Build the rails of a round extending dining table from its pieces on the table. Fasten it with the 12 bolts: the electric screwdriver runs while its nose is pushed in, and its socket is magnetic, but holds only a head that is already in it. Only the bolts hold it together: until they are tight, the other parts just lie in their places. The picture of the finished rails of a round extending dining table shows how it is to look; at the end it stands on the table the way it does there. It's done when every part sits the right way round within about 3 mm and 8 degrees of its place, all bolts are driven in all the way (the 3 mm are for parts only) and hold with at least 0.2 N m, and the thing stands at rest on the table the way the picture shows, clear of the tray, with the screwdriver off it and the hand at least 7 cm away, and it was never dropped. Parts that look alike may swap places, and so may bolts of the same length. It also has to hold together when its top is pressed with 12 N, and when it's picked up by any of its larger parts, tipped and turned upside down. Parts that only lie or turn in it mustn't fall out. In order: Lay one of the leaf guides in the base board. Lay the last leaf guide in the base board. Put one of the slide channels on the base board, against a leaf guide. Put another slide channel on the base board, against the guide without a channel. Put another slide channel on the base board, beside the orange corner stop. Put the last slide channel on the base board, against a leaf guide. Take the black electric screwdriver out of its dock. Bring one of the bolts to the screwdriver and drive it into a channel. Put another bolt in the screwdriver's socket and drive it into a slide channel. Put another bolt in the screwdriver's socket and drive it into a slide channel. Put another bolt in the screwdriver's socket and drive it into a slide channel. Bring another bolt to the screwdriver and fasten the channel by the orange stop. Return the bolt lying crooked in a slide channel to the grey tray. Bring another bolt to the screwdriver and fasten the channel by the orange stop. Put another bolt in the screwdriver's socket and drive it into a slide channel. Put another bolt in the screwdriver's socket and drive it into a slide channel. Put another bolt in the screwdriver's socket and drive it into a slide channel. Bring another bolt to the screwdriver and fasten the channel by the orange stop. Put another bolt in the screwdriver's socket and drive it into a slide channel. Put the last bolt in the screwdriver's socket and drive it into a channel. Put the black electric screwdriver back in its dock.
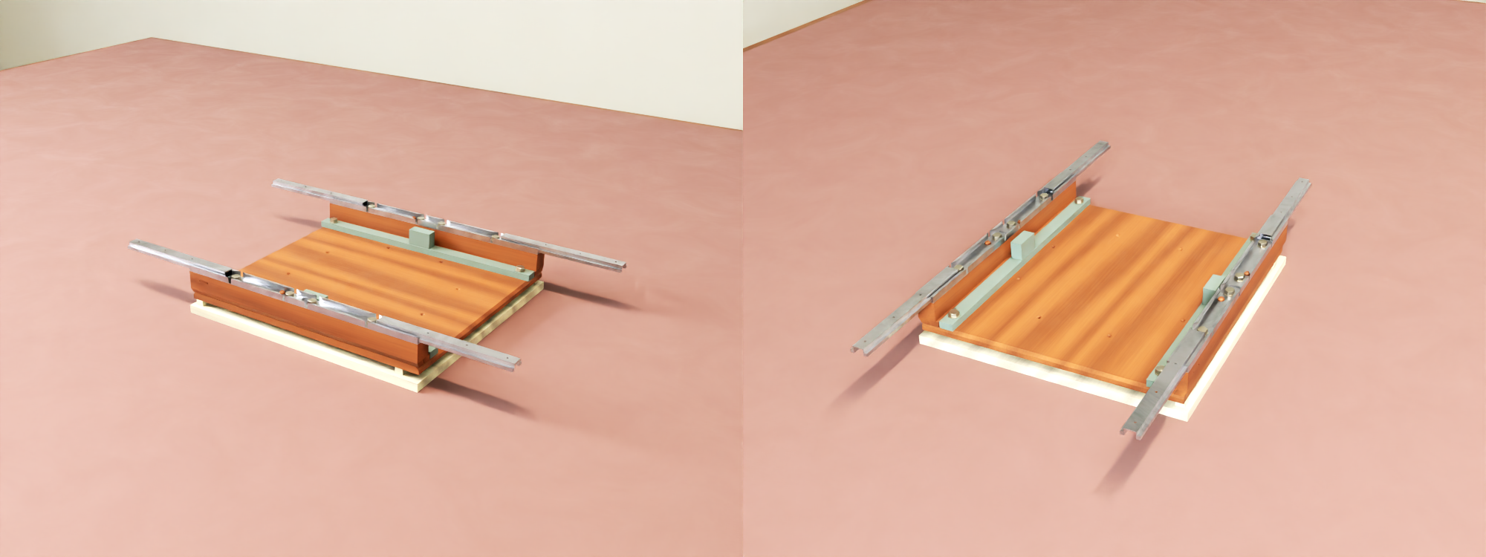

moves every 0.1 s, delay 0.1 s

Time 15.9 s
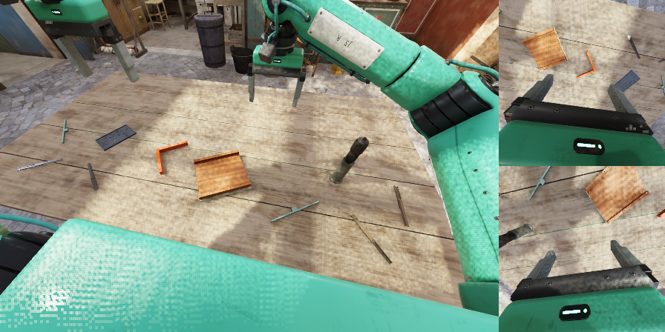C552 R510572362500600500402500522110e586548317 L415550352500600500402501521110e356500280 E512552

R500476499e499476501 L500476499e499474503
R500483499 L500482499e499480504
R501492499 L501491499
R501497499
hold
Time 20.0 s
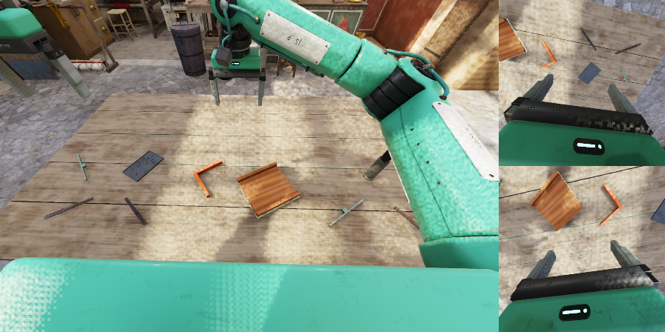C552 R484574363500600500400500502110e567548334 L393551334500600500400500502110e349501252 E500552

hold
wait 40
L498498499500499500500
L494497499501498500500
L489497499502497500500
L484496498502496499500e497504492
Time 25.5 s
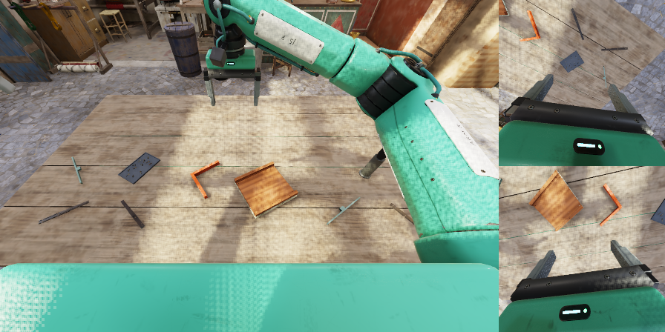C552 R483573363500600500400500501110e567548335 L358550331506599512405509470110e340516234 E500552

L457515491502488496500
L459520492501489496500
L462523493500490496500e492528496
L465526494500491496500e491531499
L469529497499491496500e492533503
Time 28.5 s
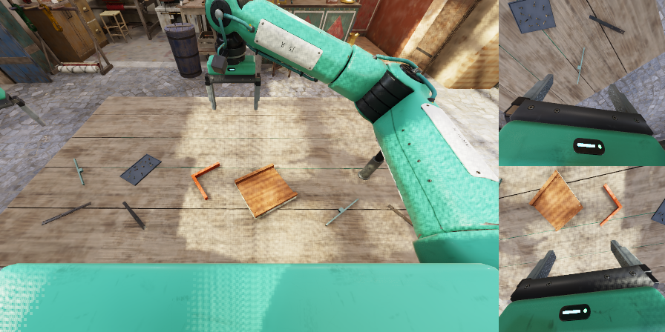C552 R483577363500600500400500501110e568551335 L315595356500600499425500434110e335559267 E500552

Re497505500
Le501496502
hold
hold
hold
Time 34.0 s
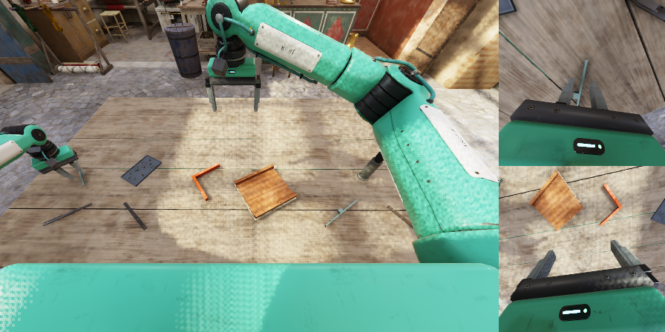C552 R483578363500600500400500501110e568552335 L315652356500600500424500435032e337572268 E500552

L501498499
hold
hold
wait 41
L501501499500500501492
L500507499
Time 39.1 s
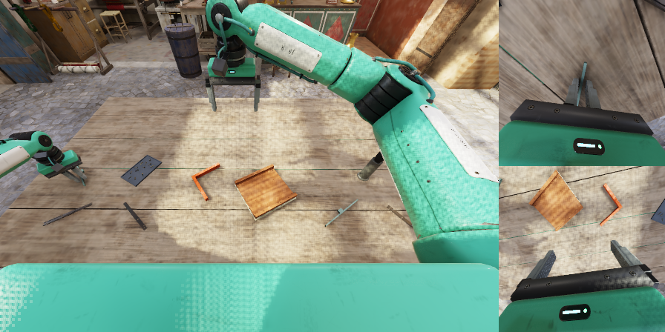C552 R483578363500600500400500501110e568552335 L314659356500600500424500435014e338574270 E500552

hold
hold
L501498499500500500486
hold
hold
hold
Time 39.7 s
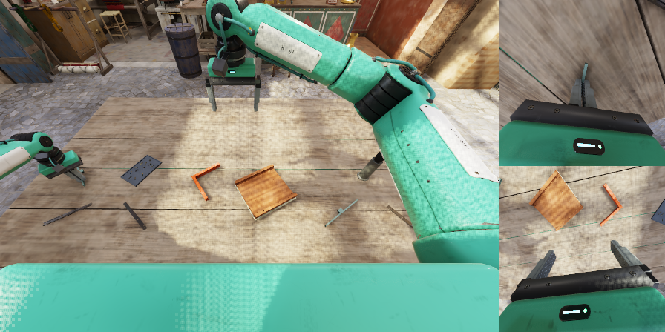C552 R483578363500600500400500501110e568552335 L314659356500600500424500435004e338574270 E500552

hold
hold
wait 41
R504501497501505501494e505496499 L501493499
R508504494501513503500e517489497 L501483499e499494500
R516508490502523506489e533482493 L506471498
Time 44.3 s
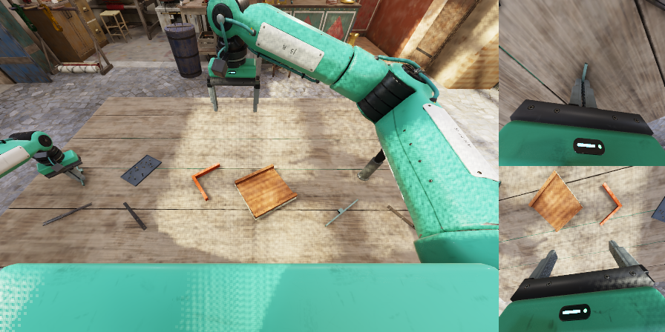C552 R485579362498600501400498509104e571549334 L314656356500600500424500435004e337573269 E500552

R523513486502534509500e544488490 L513460497499502499500
R527517483501541512487 L526463495498504497500
R528519481499545514500 L542474495498507494500
R528520482497546515487 L553488494497509492500
R527519482496545515500 L556494494497510491500
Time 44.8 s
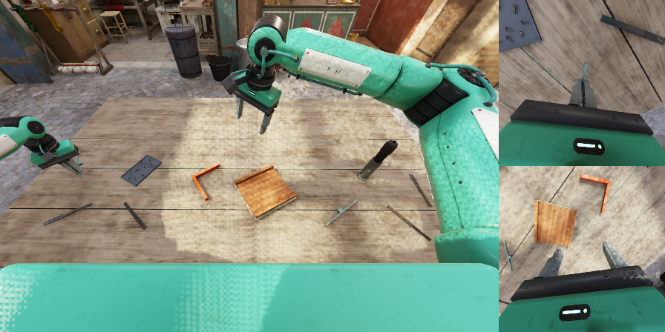C552 R496587355483598508428482567070e591550329 L327643354505600498420503440004e335568265 E500552

R527519482494544516487 L556495494497510490500
R527519482492544517500 L557495494497510490500
R527519482490543517488 L557496493497510490500
R527519482488542518500e542522466 L557495493498510491500e502501508
R522522485488538517493 L557494493499510490500
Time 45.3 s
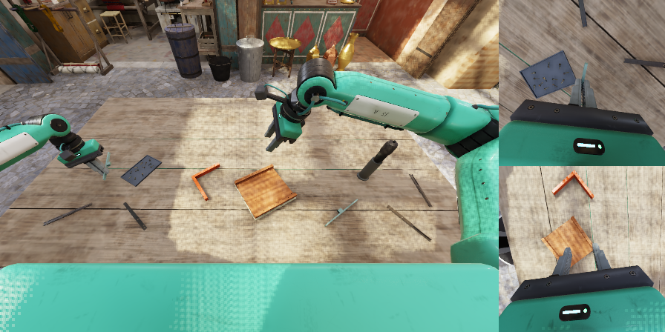C552 R509598346464592517505484599041e616563316 L356641351520597490411514456004e335569265 E500552

R513527490490529514500 L557493494499509490500
R502528496493518509500 L557495494499509490500
R495524501497509504500 L556494495499509490500
R494515502 L556494494499509490500
R497506500 L556493494500509490500
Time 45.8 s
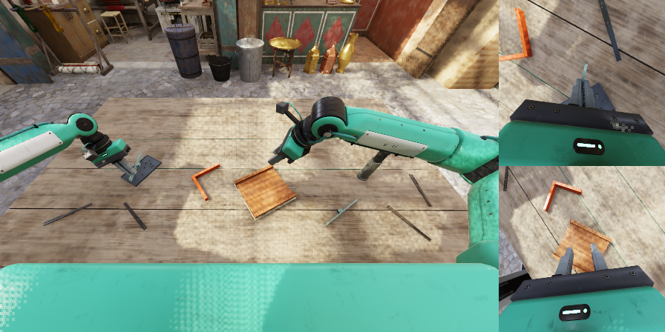C552 R512611343455587521543500590034e626573305 L386638348534592483409529471004e336571269 E500552

R500501499500500500500 L557492493500509489500e507507517
L557492493500509489500
L556492493501509489500
L556494493501508489500
L556495492501508489500
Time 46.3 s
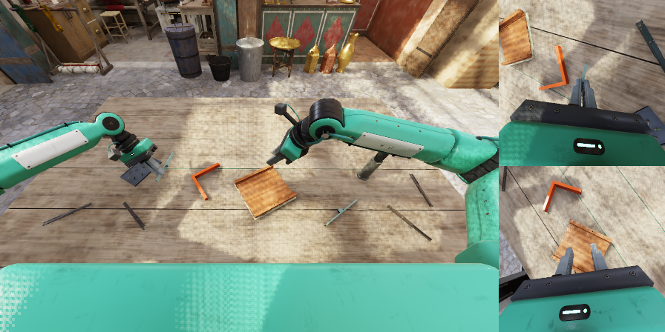C552 R512611343455587521543500590034e625574306 L418634344549584476413548487004e341576279 E500552

L557494493502508489500
L557493493502508489500e515512522
L556493494502507489500
L556493494502507489500
L555495494503507489500
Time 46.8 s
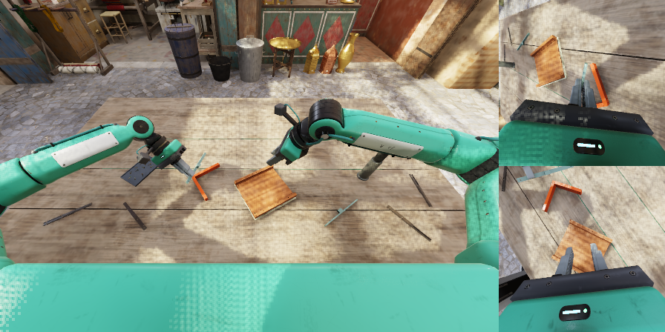C552 R512611343455587521543500590034e625574306 L447631341561574471423564500004e349584290 E500552

L555494494503507489500
L555493494503507488500e524516523
L554492493503506488500
L553493492503506489500
L553494493504506489500
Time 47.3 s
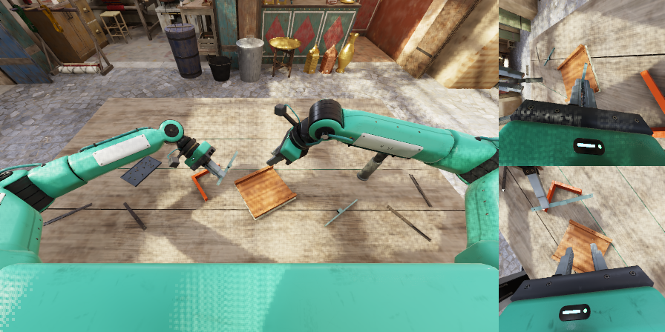C552 R512612343455587521543500590034e625574306 L473629338570563466437577511004e359591299 E500552

L554494495504505488500
L550491495503504489500e530516518
L544486493503503491500
L533481493502502494500
L521481494501501497500
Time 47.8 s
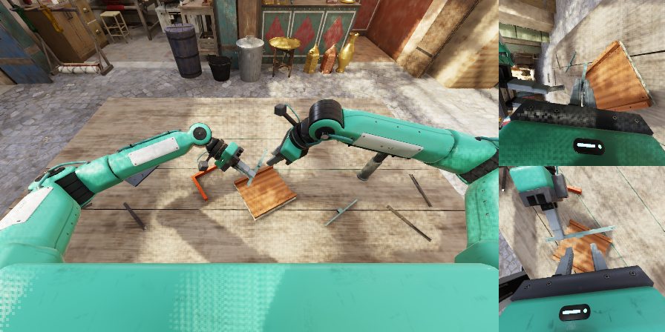C552 R511612343455587521543500590034e624574306 L499624335578551463453586521004e374600308 E500552

L511485495
hold
hold
hold
hold
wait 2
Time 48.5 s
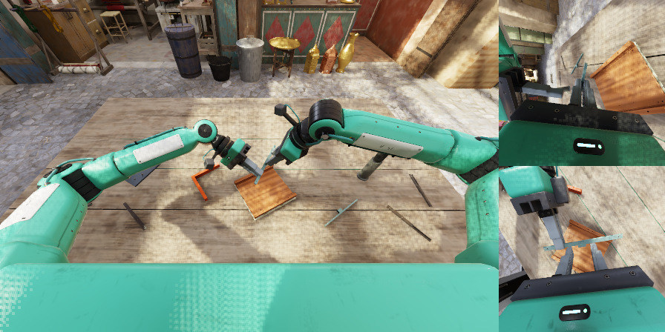C552 R511611343455587521543500590034e625574306 L503619333578550463454586521004e378600311 E500552

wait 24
R499500499500500500497
R495505501500500501507
R491510503500500501507
R490513504
R491511504
R494506501501499501500 L500499499
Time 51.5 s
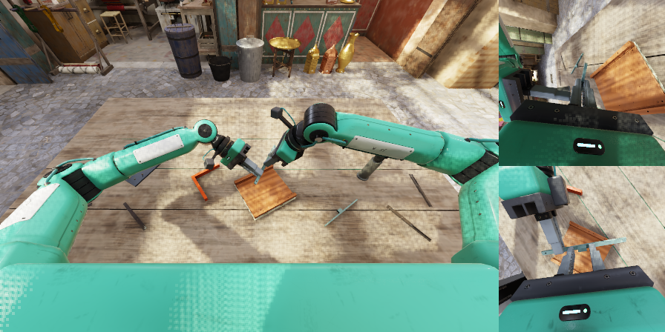C552 R508616345455587521543501590029e622578308 L503619333578550463454586521004e378600311 E500552

hold
R500499499500500500500
R500499499500500500471
R500499500
hold
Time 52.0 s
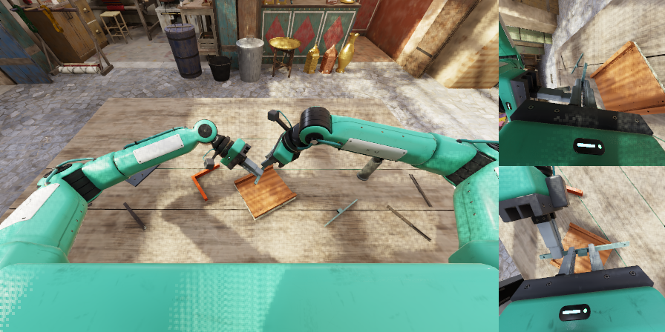C552 R507617345454586521543501590017e621578308 L503619333578550463454586521004e378600311 E500552

hold
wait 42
L500499499500500500515
hold
hold
hold
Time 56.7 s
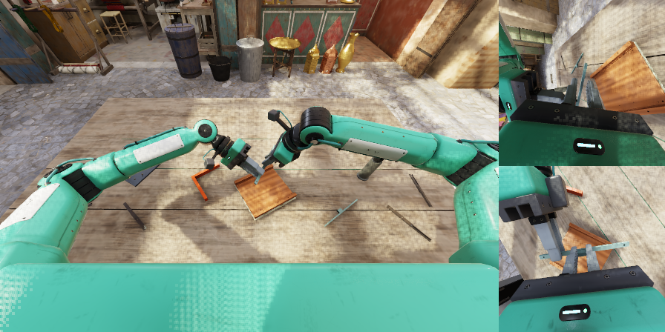C552 R507617346454586521542501591017e621578308 L503619333578550463454586521019e378600311 E500552

L498498500
L491494503
R501499498500501499500 L482488507501500500500
R506495494498503498500 L468485511503501502500
R510495488494506496500e503491500 L455486512507503506500
R511513480488514491500 L446497508514506512500
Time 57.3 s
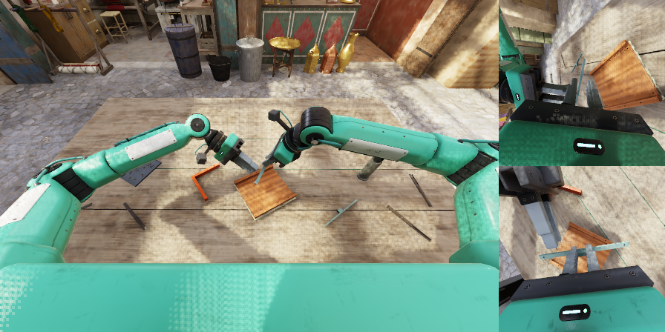C552 R508617345455587521544501590017e622578307 L496616336577552464454586523019e373597310 E500552

R509535473484522486500 L442510503521510518500e473469490
R508549471483526483500 L441518501523513522500
R508551471484527481500 L440519501523515524500
R508547475487525482500 L441519500522516525500
R507539480491520485500 L441517500521517526500
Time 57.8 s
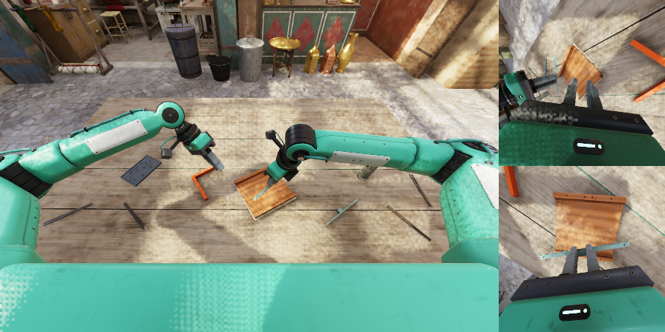C552 R514634332483598508576508565017e614582313 L466620340551583476439554558019e360583304 E500552

R505530487495512491500 L442515500519518526500e486480490
R503523493498506496500 L444514500516517525500
R502512497 L456511500511513521500
L471508500507509515500
L487504500504505508500
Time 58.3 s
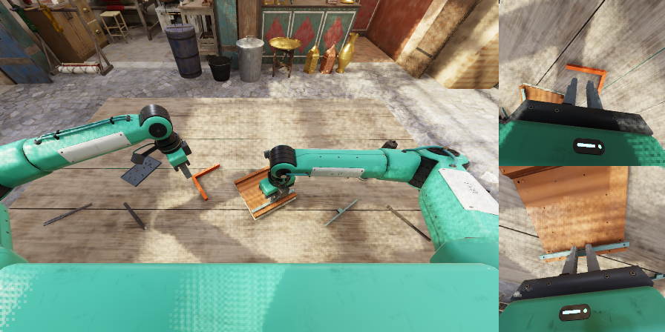C552 R516649327499600500588500547017e608589315 L437628340507600496447507585019e352574298 E500552

R500499500 L496502499
hold
hold
hold
hold
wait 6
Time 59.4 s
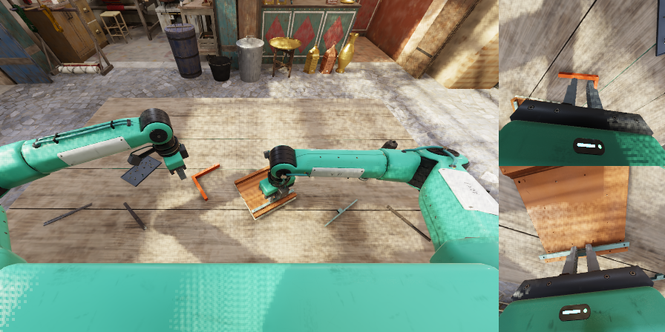C552 R516649327499600501588500548017e608589315 L434630341500600499451501587019e352574297 E500552

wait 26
R501502499
R502507499e499500501
R502510499500500499500
R501508500
R501505500
R501504500
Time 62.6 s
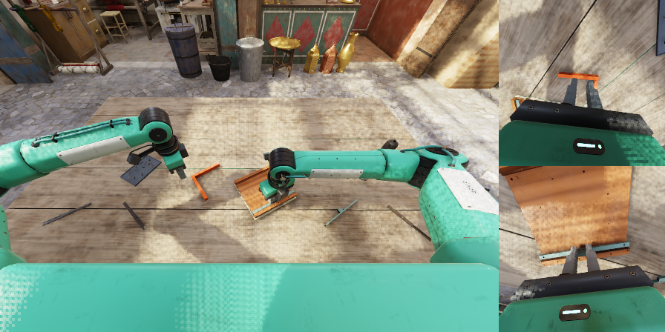C552 R516652327500600500588500548017e608589315 L434629341500600499451501587019e352573297 E500552

R501503499
R501501499
L500499499
R501500500
R500500500
hold
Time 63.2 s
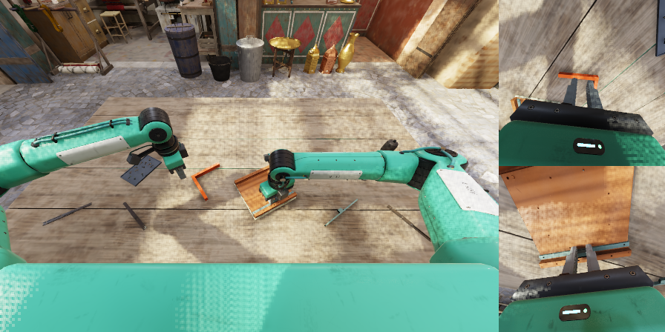C552 R516653327500600500588500548017e608590315 L434629341500600499451501587019e352574297 E500552

R501500499
hold
R501501500
R501502500
hold
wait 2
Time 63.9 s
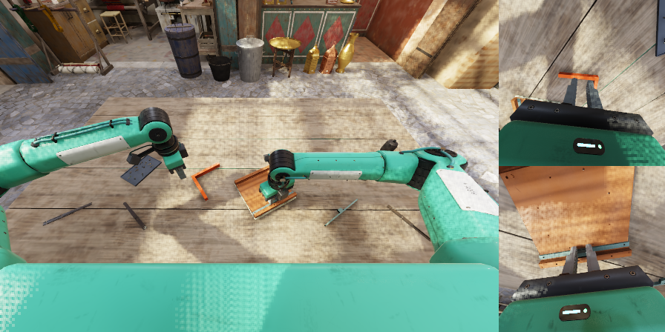C552 R516654327500600500588500548017e608590315 L434629341500600499451501587019e352573297 E500552

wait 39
R501502500500500500515
R501502500500500500511
hold
R501493499
R501483499
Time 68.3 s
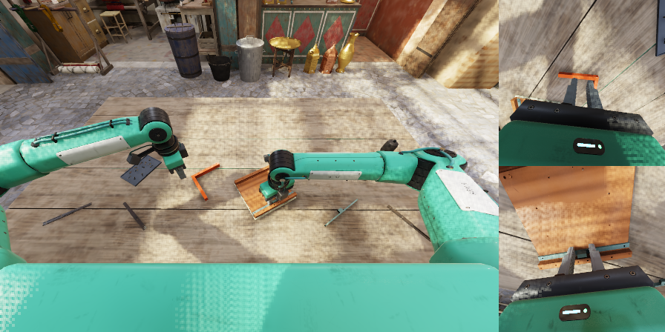C552 R516654327500600500588500548028e608590315 L434629341500600499451501587019e352573297 E500552

R509475499501495500500
R521472499500487500500
R535478499500478500500
R547490498500471500500
R554500497500467500500
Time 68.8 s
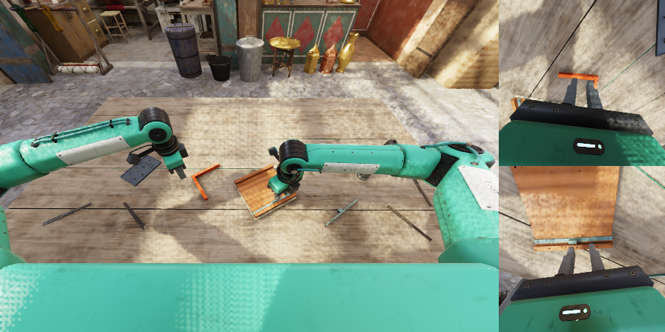C552 R524643327500600501578500562028e616582311 L434629341500600499451501587019e352573297 E500552

R555502497500466500500e542481462
R554501498500465500500
R554500499500465499503
R553500498499465499500
R553500497499465499496
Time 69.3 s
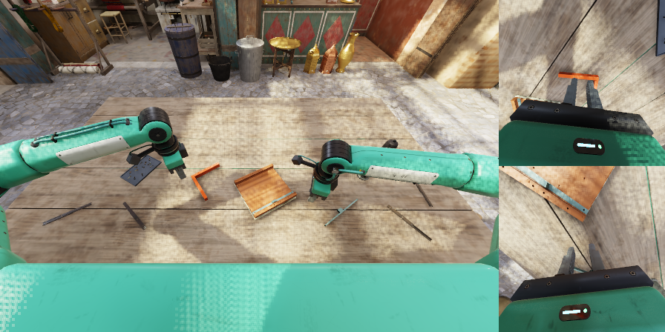C552 R552644326500600501528499596030e637573291 L434629341500600499451501587019e351573297 E500552

R553500498500466500500e524484457
R553502498500466500500
R551504499500467500500
R549507499500468499500
R537511499500476499500
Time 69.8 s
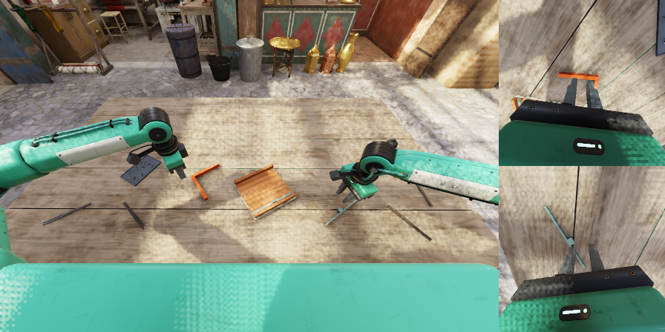C552 R580645325499600500466500594026e650566267 L434629341500600499451501587019e351573297 E500552

R520515499500487500500
R506512500500495500500
R501506500
hold
hold
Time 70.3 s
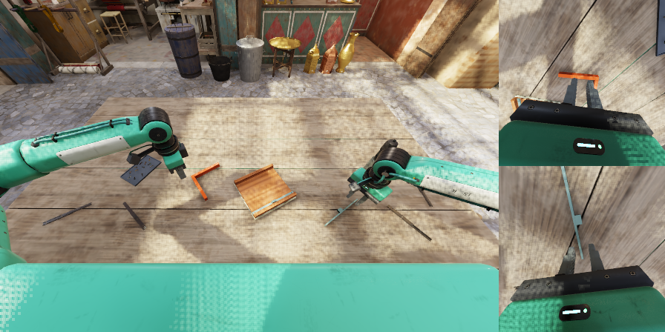C552 R591651325499600500445500584026e651565261 L434629341500600499451501587019e351573297 E500552

hold
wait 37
R500502498500500500492
R500509495
R500515494500500499493
R500517495
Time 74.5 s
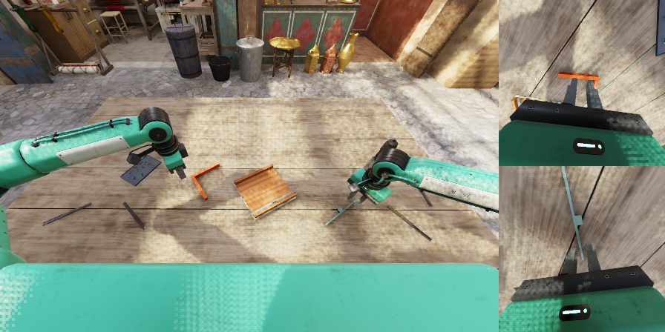C552 R591652324499600500445500584018e652566261 L434629341500600499451501587019e351573297 E500552

R500514498
R501509499
R500504499
hold
hold
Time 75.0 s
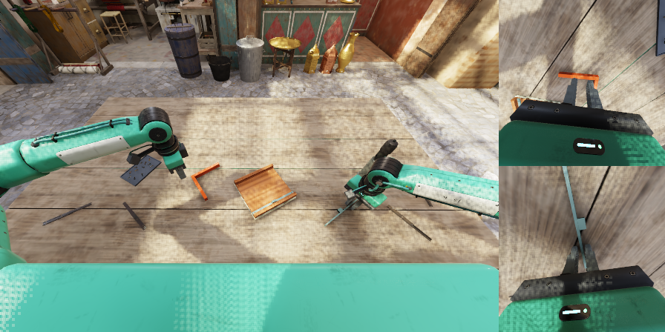C552 R591659323500600500446500584014e651568262 L434629341500600499451501587019e351573297 E500552

R500499499500500500486
hold
hold
hold
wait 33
R499494499e500495501 L504498499500496499500
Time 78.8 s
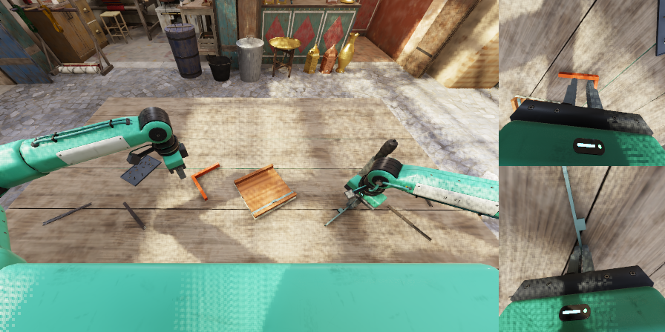C552 R591659323500600500446500584004e651568262 L434629341500600499451501587019e351573297 E500552

R500485499 L513495500499489498500
R497473500501499501500 L524490502497479496503
R491464503502498503500 L535487504495468494500
R479463509504496507500 L543483505493460493500
R463472516507492513500 L546481504492458493500e525503526
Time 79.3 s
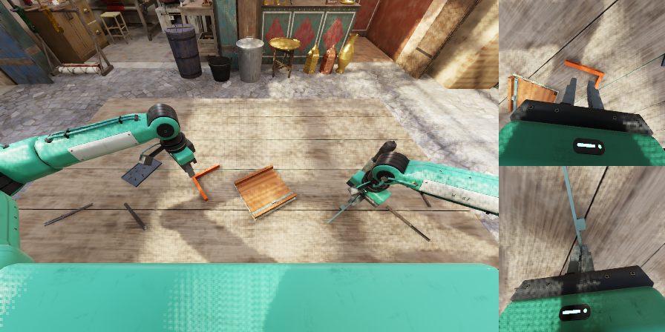C552 R588648324497600502444497583004e652565260 L445626342508600495423509563022e359576306 E500552

R451481520509490517500 L547480504490457493505
R446485520511489518500e495503517 L547480504488456494500
R445487520512489518500 L548480504486456494500
R447488521513490518500 L549480504485457495500
R447488522514490518500 L549481505484458496504e531500522
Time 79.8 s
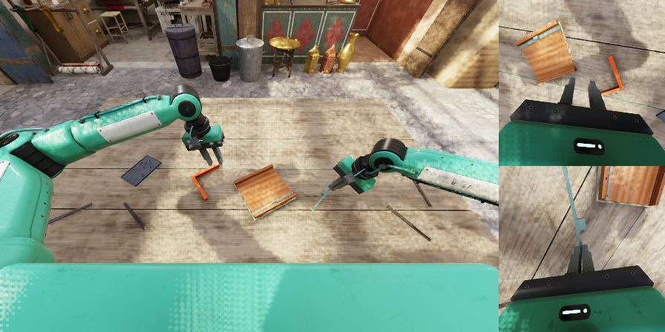C552 R566639334470594515436469570004e650566266 L468616344523597488403522495027e370577315 E500552

R447487522514491518500 L548481506483459497500
R446485521515491518500e489510523 L548481506481459497503
R446484520516491517500 L548482505480460498500
R447484520517492516500 L543490503482466499500
R447485520517493516500 L535502499486475499500
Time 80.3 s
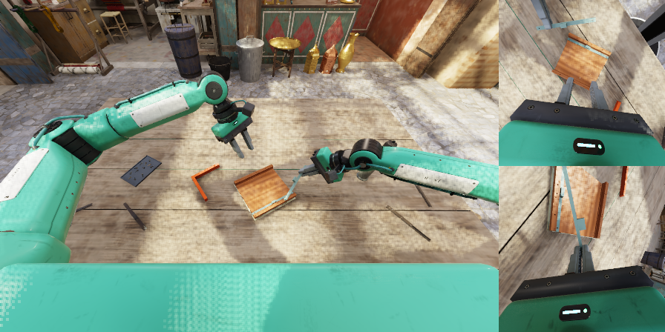C552 R538633346440574529441434546004e645571277 L494607347539590480435511425034e387576326 E500552

R451483518515494515500 L525511496492485499500
R460480514512496511500e485511522 L515515495497493499500
R471479510508498507500 L507512496
R480480507504499504500
R488486504502499502500
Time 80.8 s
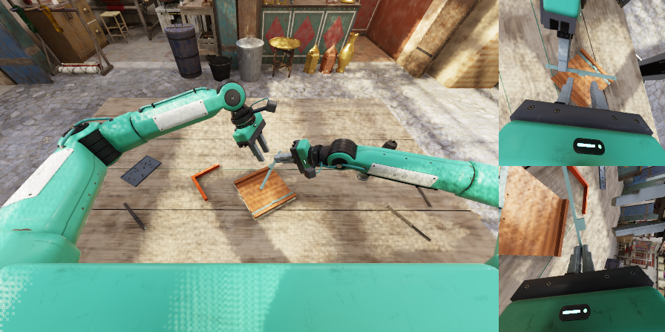C552 R515622355423551538454414523004e637578289 L507612346545587478457500410034e395581328 E500552

R495493501
hold
hold
hold
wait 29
L500501498500500500503
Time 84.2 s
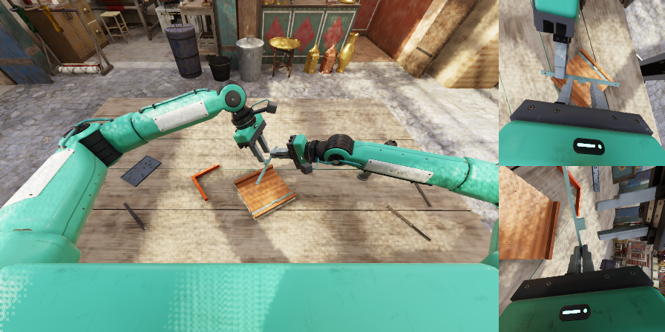C552 R514620356422550538455413522004e636578290 L507612346545587478457500410034e395581328 E500552

L503507497
L506512495500500500492
L506514495
L505512495
L503506497
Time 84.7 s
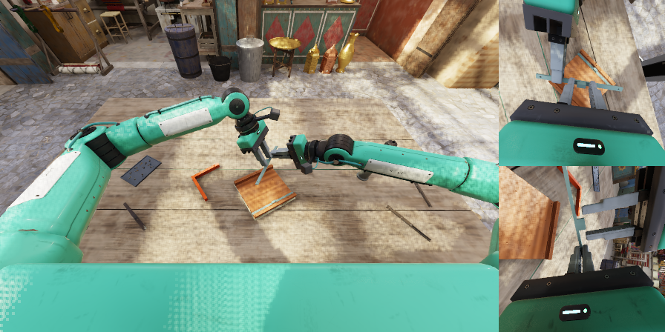C552 R514620356422550538455413522004e636578290 L509617345545587478457500410029e397583328 E500552

hold
hold
L499499499500500500471
hold
hold
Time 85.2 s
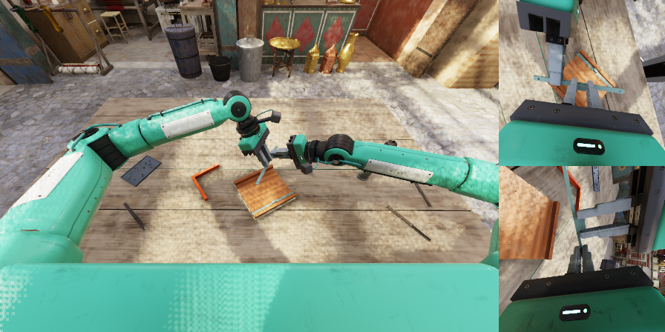C552 R514620356422550538455413522004e636578290 L510618344545587478457500410017e397584328 E500552

hold
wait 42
R499499499500500499515
hold
hold
hold
